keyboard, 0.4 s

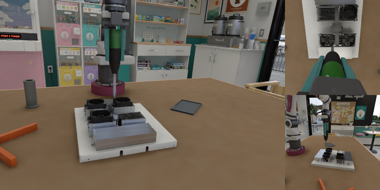R -87 81 653, 0 100 0, -97 0 -24, 37. Camera 298, 2 30 95, 100 -5 0

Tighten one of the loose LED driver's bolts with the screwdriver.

> a1 r11 x10
